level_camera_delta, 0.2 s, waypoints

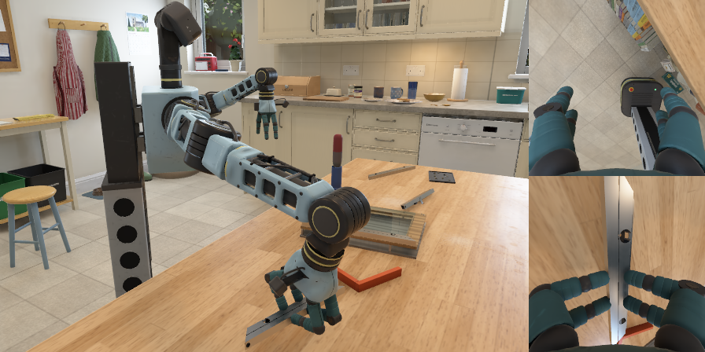R 46 416 588, -26 93 27, -62 -37 69, 14, tips 19 -15 107, 19 15 108, -19 15 109, -19 -15 107. L 6 288 1590, 0 100 -1, 27 -1 -96, 112, tips 19 66 131, 19 -66 131, -19 -66 131, -19 66 131. Base. Camera 485, 0 28 96, 100 1 0

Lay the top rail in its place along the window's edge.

R497505492501500500486t500503499i500490492m500490491r500506498 L497495491501500500500 B516514520
